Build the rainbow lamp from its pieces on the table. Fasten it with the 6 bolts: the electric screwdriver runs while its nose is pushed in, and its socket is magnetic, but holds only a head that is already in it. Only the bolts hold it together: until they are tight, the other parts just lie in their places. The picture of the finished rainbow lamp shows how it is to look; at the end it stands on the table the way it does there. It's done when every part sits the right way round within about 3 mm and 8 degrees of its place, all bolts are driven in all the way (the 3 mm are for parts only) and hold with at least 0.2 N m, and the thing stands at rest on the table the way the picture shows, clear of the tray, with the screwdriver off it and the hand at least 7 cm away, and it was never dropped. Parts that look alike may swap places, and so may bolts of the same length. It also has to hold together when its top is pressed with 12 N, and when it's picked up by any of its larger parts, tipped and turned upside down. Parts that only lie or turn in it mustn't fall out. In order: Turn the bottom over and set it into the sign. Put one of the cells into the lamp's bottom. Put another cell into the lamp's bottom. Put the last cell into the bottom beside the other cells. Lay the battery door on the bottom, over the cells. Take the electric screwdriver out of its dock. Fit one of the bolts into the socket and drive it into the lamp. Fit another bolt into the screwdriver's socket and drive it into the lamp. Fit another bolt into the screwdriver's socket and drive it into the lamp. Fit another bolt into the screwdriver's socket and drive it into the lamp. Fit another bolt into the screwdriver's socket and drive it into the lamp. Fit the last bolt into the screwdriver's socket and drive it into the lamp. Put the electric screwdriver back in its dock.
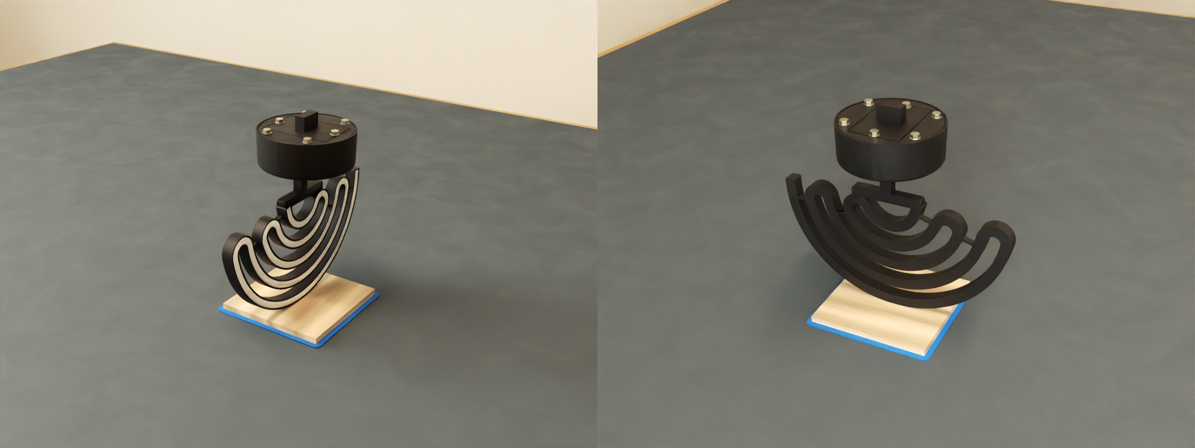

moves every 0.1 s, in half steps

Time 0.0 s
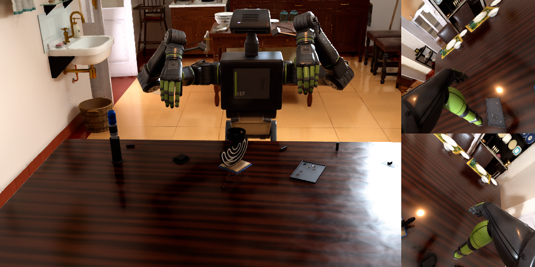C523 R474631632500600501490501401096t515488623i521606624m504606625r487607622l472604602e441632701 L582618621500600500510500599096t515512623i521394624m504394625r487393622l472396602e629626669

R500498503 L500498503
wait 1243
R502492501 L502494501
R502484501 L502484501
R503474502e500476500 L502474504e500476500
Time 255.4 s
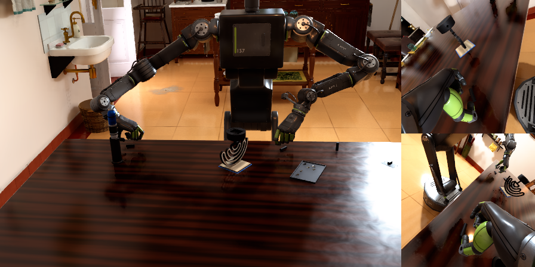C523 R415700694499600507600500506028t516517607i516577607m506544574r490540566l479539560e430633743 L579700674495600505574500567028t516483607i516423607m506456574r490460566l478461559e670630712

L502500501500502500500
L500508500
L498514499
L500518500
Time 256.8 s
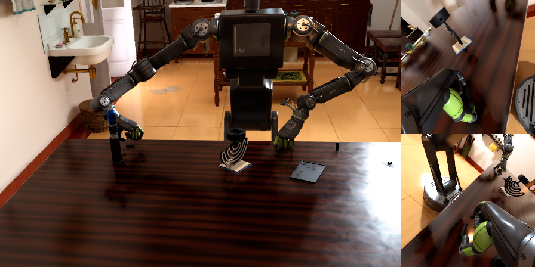C523 R415700694499600507600500506028t516517607i516577607m506544574r490540566l479539560e430633743 L579707674495600505575500566027t516482607i516424607m506456574r490460566l478461559e668633712

Lt501496499m500500497r500500497
Li501503499m500500497l501500497
Li500502500m500500497r500500497
Lt500499500m500500497r500500497l500500498
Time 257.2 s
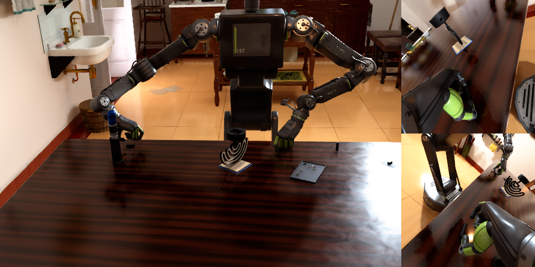C523 R415700694499600507600500506028t516517607i516577607m506544574r490540566l479539560e430633743 L579707674495600505575500566022t517479606i517427606m506456570r490460562l479461556e668633712

Lt500498500i500501500m500500497l500500498
Li500501500m500500497r500499498l500499498
Lt500498500i500502500
Lt500498500r500499499l500499499
Li500502500r500499499
Lt500498500i500502500
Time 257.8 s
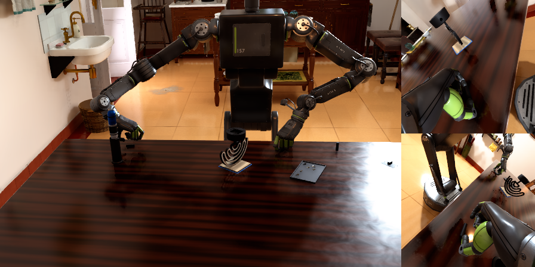C523 R415700694499600507600500506028t516517607i516577607m506544574r490540566l479539560e430633743 L579707674495600505575500566020t516477606i517428607m506456567r490459560l478459554e668633712

L502494501
L503488502i500503500
L503480502t501497499
L502474501
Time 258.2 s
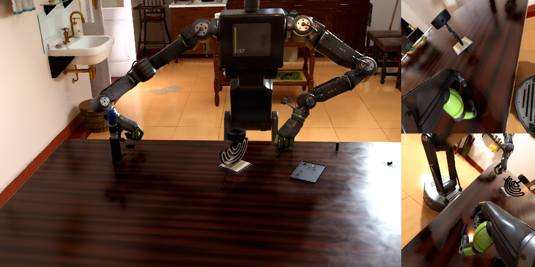C523 R415700694499600507600500506028t516517607i516577607m506544574r490540566l479539560e430633743 L579704674495600505575500567019t516477606i517428607m506456567r490459559l478459554e668632712

L500474500
L500478500
L502488501
hold
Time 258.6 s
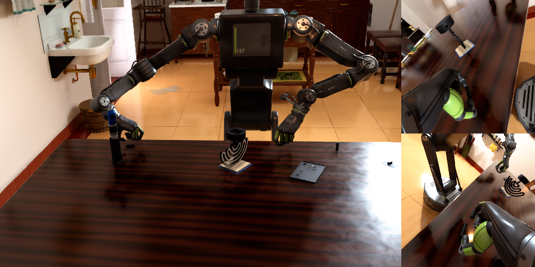C523 R415700694499600507600500506028t516517607i516577607m506544574r490540566l479539560e430633743 L579700674495600505575500566019t517476606i517428608m506456567r490459559l478459554e669631711

hold
L502498501i501503499
hold
hold
Li500503499
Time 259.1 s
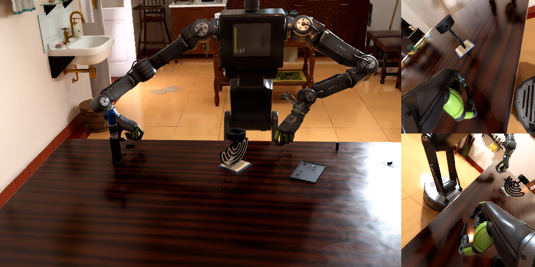C523 R415700694499600507600500506028t516517607i516577607m506544574r490540566l479539560e430633743 L579700674495600505575500566019t517476606i517428608m506456567r490459559l478459554e669631711

hold
hold
hold
Lt500497500
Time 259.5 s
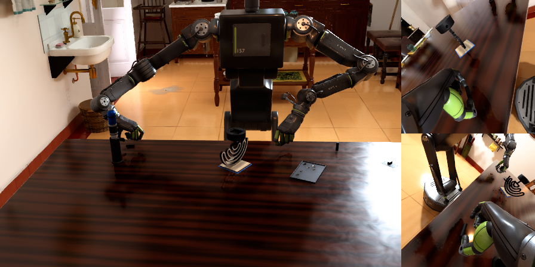C523 R415700694499600507600500506028t516517607i516577607m506544574r490540566l479539560e430633743 L579700674495600505575500566019t517476606i517428608m506456567r490459559l478459554e669631711

hold
hold
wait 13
Lt499498499
hold
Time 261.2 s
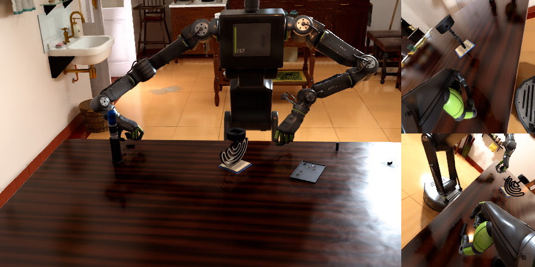C523 R415700694499600507600500506028t516517607i516577607m506544574r490540566l479539560e430633743 L579700674495600505575500566019t517476607i517428608m506456567r490459559l478459554e669631711

hold
Lt500497500i501504499
hold
hold
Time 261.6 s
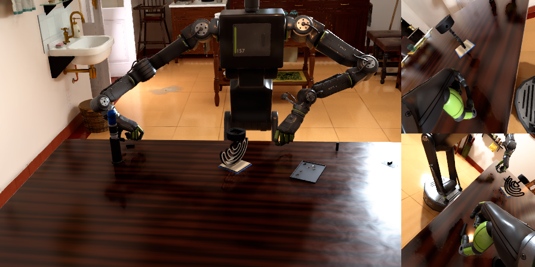C523 R415700694499600507600500506028t516517607i516577607m506544574r490540566l479539560e430633743 L579700674495600505575500566019t516477607i517429608m506456567r490459559l478459554e669631711

hold
hold
Lt501497499
hold
hold
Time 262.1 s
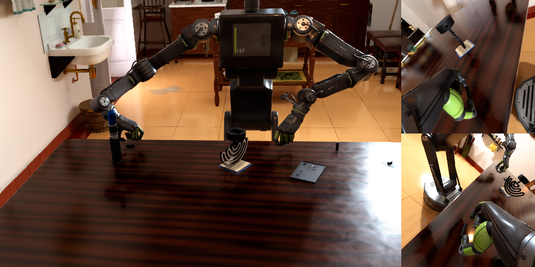C523 R415700694499600507600500506028t516517607i516577607m506544574r490540566l479539560e430633743 L579700674495600505575500566019t517477607i517429608m506456567r490459559l478459554e669631711

hold
hold
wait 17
L502494501500502500500
L497478498500512500500
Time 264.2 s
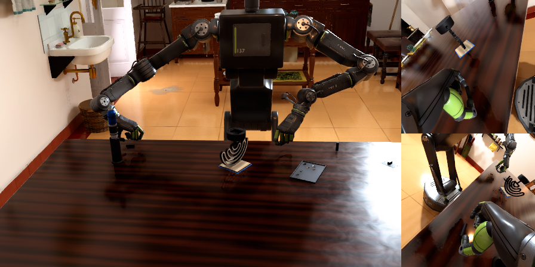C523 R415700694499600507600500506028t516517607i516577607m506544574r490540566l479539560e430633743 L579699674496600505576500565019t517477607i517429608m506456567r490459559l478459554e669630711

L489460492499522502500
L481444489500532503500e497462459
L474434485502538501500
L466428479502544501500
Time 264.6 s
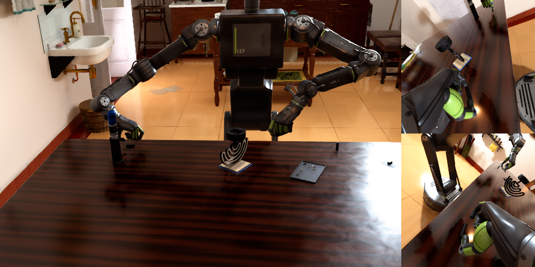C523 R415700694499600507600500506028t516517607i516577607m506544574r490540566l479539560e430633743 L574687670496600506590501544019t517477607i517429608m506456567r490459559l478459554e668623703

L457426475502548501500
L448430469500552503500
L441434466500552503500
L436440463500552503500
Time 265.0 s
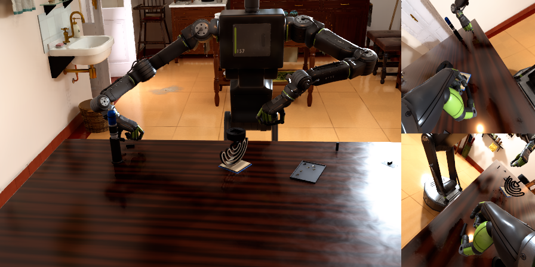C523 R415700694499600507600500506028t516517607i516577607m506544574r490540566l479539560e430633744 L561672663498600508600502506019t517477607i517429608m506456567r490459559l478459554e658618688

L433448460500552503500
L428456457500552503500
L425464457500552503500
L425472457499552502500
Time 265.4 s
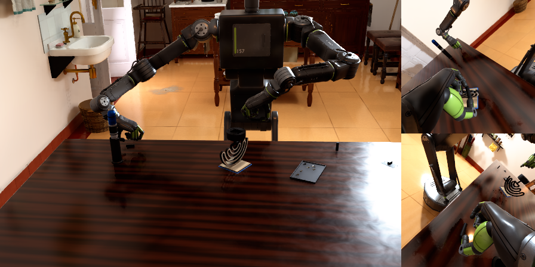C523 R415700694499600507600500506028t516517607i516577607m506544574r490540566l479539560e430633744 L545663653499600509594504466019t517477607i517429608m506456567r490459559l478459554e637617674

L428482460499550502500
L437492464499542502500
L448500469499532502500
L464506478499524502500
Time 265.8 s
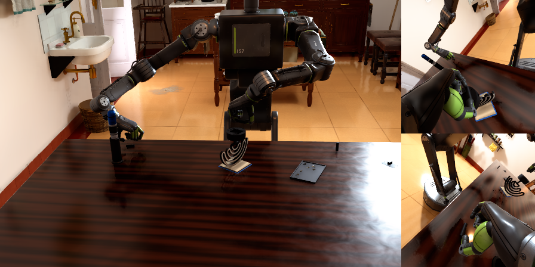C523 R415700694499600507600500506028t516517607i516577607m506544574r490540566l479539560e430633744 L531662645501600510580505440019t517477607i517429608m506456567r490459559l478459554e611615667

L478506487499516502500
L490506493497508500500
L497506498
hold
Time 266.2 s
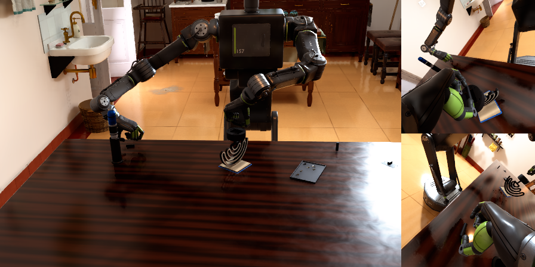C523 R415700694499600507600500506028t516517607i516577607m506544574r490540566l479539560e430633744 L529664644501600509576505435019t517477607i517429608m506456567r490459559l478459554e603614667

L503500502500500500500
hold
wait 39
Lt501497499
hold
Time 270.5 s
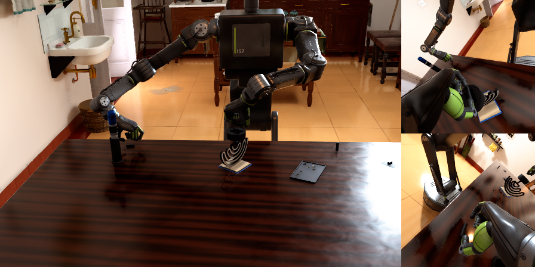C523 R415700694499600507600500506028t516517607i516577607m506544574r490540566l479539560e430633744 L529664644501600509576505435019t517477607i517429608m506456567r490459559l478459554e603615667

hold
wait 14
Lt500497500
hold
hold
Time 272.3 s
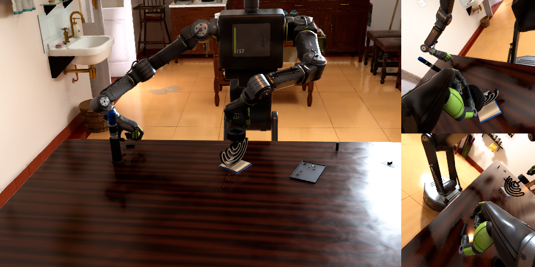C523 R415700694499600507600500506028t516517607i516577607m506544574r490540566l479539560e430633744 L529664644501600509576505435019t517477607i517429608m506456567r490459559l478459554e603615667

hold
L502502501
L502508501498498499500
L500514503498496496500
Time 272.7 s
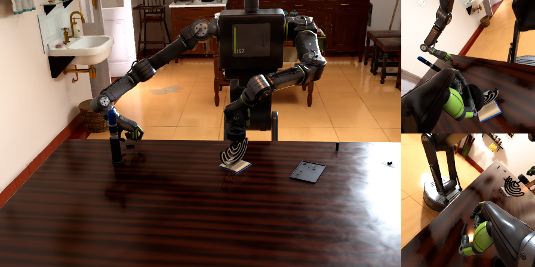C523 R415700694499600507600500506028t516517607i516577607m506544574r490540566l479539560e430633744 L529665643502600508577504436019t517477607i517429608m506456567r490459559l478459554e602615667

L502516501498496496500e494498501
L502514501
L502510501
L500508503
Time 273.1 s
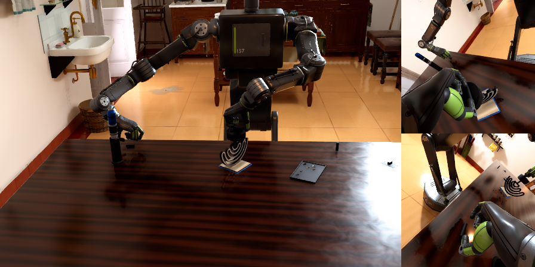C523 R415700694499600507600500506028t516517607i516577607m506544574r490540566l479539560e430633744 L529669643503600508578502437019t517477607i517429608m506456567r490459559l478459554e602615668

L502504501
Lt500498499i500502499
Lt500499500i500501500
Lt500502500i500498500
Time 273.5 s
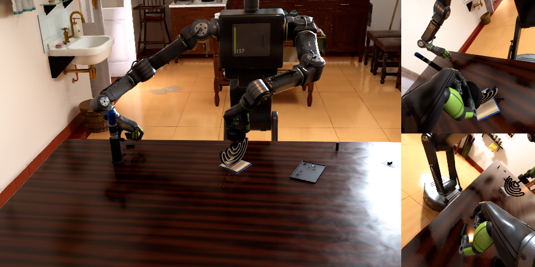C523 R415700694499600507600500506028t516517607i516577607m506544574r490540566l479539560e430633744 L528670643503600508578502437019t517476607i517429607m506456567r490459559l478459554e602616668

Lt500504500i500496500
hold
Lt499503500m500500503r500500502l500500502
Lm500500505r500500503
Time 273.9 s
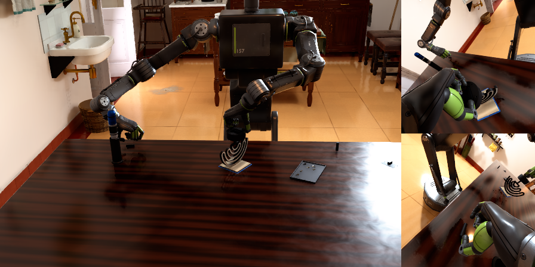C523 R415700694499600507600500506028t516517607i516577607m506544574r490540566l479539560e430633744 L528670643503600508578502437024t517480607i517425608m506456567r490459560l478459554e602616668

Li499500500m500500505r500500504
Lm500500504l500500502
Lr500501503l501501503
hold
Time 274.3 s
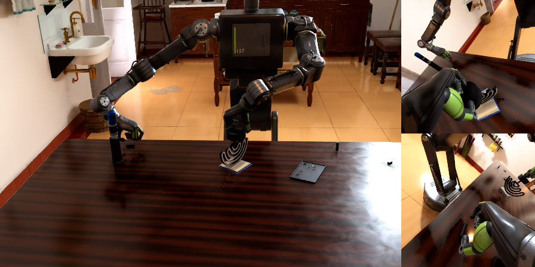C523 R415700694499600507600500506028t516517607i516577607m506544574r490540566l479539560e430633744 L529670643503600508578502437025t516481607i516425608m506457573r490459564l478460557e602616668

hold
L502496504
L502492504
L502484501l500501501
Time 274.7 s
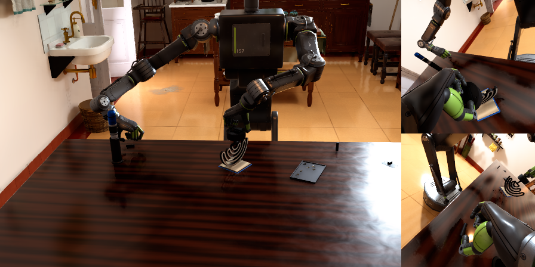C523 R415700694499600507600500506028t516517607i516577607m506544574r490540566l479539560e430633744 L529669643503600508578502437025t516481607i516425608m506457573r490460565l479460558e602616668

L502476501m500500501r500500501
L502472501
L503476502
L503484502
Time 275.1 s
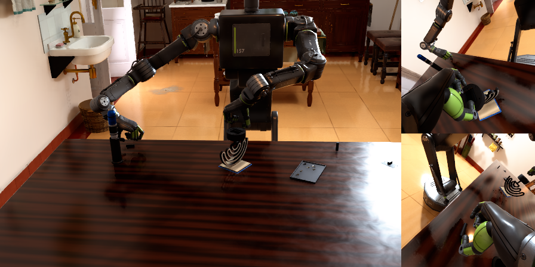C523 R415700694499600507600500506028t516517607i516577607m506544574r490540566l479539560e430633744 L528664643503600507578502437025t516481607i516425608m506457574r490460566l479461559e602613667

hold
hold
hold
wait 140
R502502501
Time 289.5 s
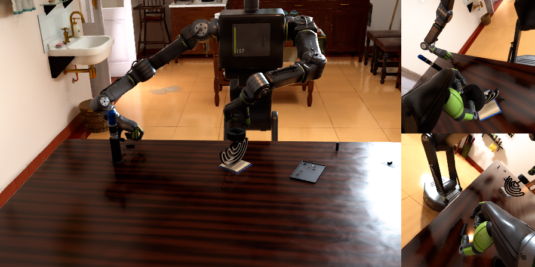C523 R415700694499600507600500506028t516517607i516577607m506544574r490540566l479539560e430633744 L529664643503600508578502437025t516481607i516425608m506457574r490460566l479461559e603613667

R503510500
R504516501
R503518500
R502518501
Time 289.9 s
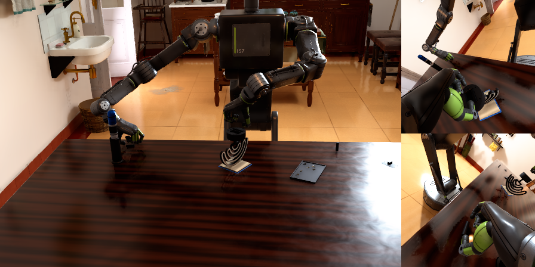C523 R415704693500600507600500506028t516517607i516577607m506544574r490540566l479539560e431634742 L529664643503600508578502437025t516481607i516425608m506457574r490460566l479461559e603613667

R502514501
R502508501
R503504502
R503502502
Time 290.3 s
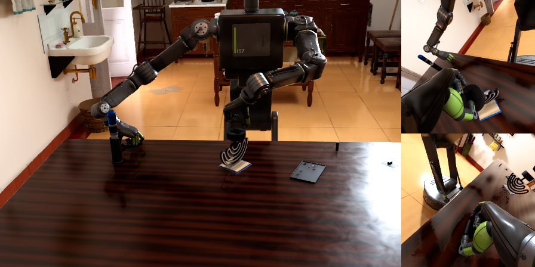C523 R415707693499600507600500506028t516517607i516577607m506544574r490540566l479539560e432635740 L529664643503600508578502437025t516481607i516425608m506457574r490460566l479461559e603613667

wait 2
Rt500501500i500498500
Rt500502500
Rt500504499i500497499m500500498r500500497l500500498
Rt500504499i500497499m500500497
Rm500500497r500500497l501500497
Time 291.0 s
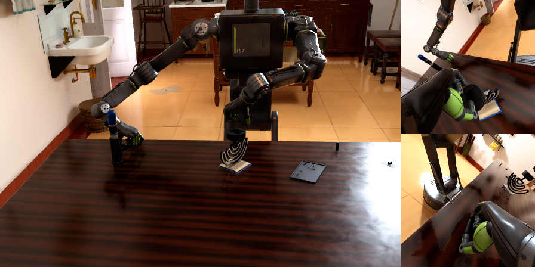C523 R415707693499600507600500506023t516520606i516574607m506544572r490540564l479539558e433635740 L529664643503600508578502437025t516481607i516425608m506457574r490460566l479461559e603613667

Rt500502500i500498500m500500497r500500497l501500497
Rm500500497
Rt501502500m500500497r500500497l500500498
Rt501503500i500498500m500500497r500501498l500501498
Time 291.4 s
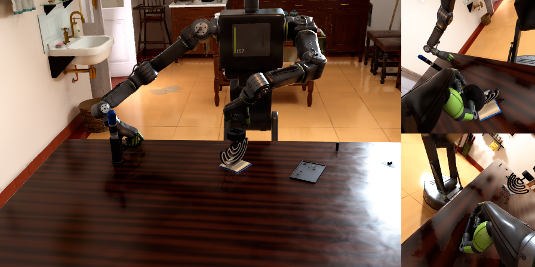C523 R415707693499600507600500506021t516522606i517573607m506544569r490540561l479539555e433635740 L529664643503600508578502437025t516481607i516425608m506457574r490460566l479461559e603613667

Rr500501498
Ri500497500
Rr500501499
hold
R503492502t500503499
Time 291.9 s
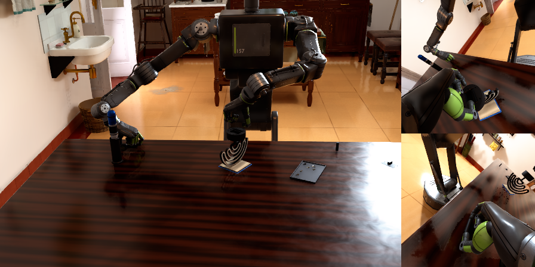C523 R415707693499600507600500506019t517523606i517572607m506544567r490542559l479540554e433635740 L529664643503600508578502437025t516481607i516425608m506457574r490460566l479461559e603613667

R503486502
R502478504i501497499
R500470503
R502472501
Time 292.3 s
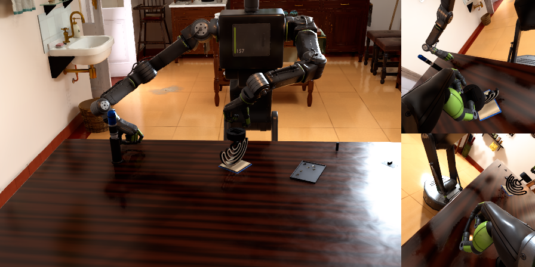C523 R415703693499600507600500506019t517524606i517572607m506544567r490542559l479540554e431634742 L528664643503600508578502437025t516481607i516425608m506457574r490460566l479461559e603613667

R503480502
R503488502
hold
hold
hold
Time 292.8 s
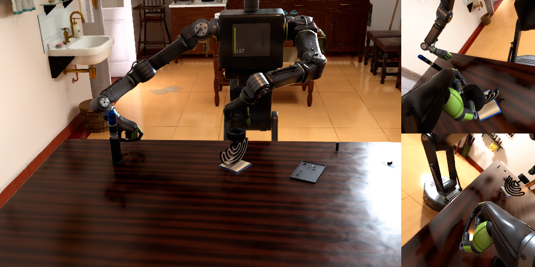C523 R415701693499600507600500506019t517523606i517572607m506544567r490542559l479540554e431633743 L529664643503600508578502437025t516481607i516425608m506457574r490460566l479461559e603613667

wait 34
Ri500497499
hold
hold
hold
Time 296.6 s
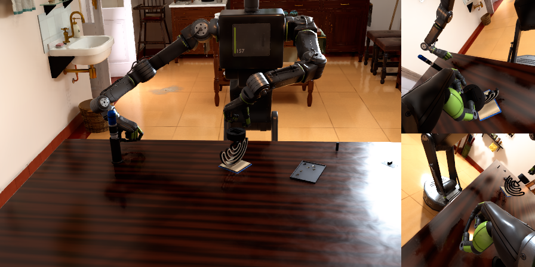C523 R415701693499600507600500506019t517523606i517571607m506544567r490542559l479540554e431633743 L529664643503600508578502437025t516481607i516425608m506457574r490460566l479461559e603613667

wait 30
Rt499503499
hold
hold
hold
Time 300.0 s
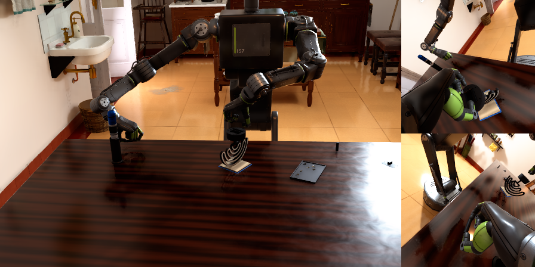C523 R415701693499600507600500506019t516523606i517571607m506544567r490542559l479540554e431633743 L529664643503600508578502437025t516481607i516425608m506457574r490460566l479461559e603613667

hold
Rt501503500
hold
hold
Rt500503499
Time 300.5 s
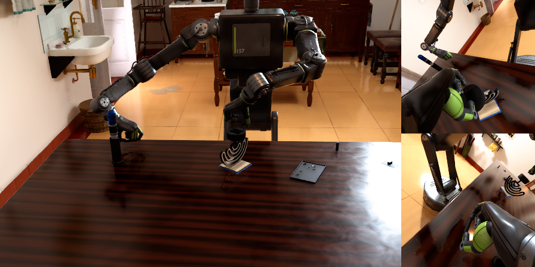C523 R415701693499600507600500506019t516523607i517571607m506544567r490542559l479540554e431633743 L529664643503600508578502437025t516481607i516425608m506457574r490460566l479461559e603613667

hold
hold
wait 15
Ri500497500
hold
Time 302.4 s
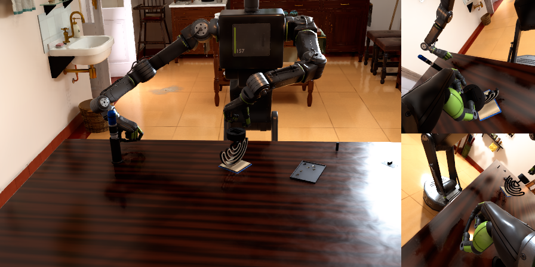C523 R415701693499600507600500506019t516523607i517571607m506544567r490542559l479540554e431633743 L529664643503600508578502437025t516481607i516425608m506457574r490460566l479461559e603613667

hold
hold
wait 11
Rt501503499
hold
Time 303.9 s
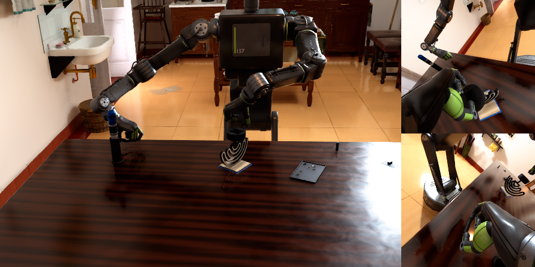C523 R415701693499600507600500506019t516523607i517571608m506544567r490542559l479540554e431633743 L529664643503600508578502437025t516481607i516425608m506457574r490460566l479461559e603613667

hold
hold
hold
hold
hold
Rt500503499
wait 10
Rt499503499
hold
